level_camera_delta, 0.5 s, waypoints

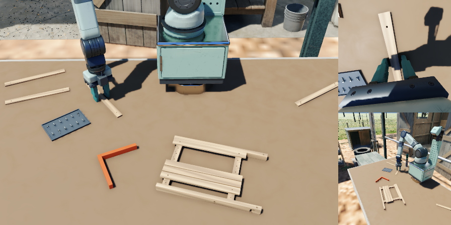R -267 903 1097, 0 100 0, 79 0 61, 36. Camera 915, 0 67 74, 100 0 0

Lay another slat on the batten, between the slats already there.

R500498501500500500492
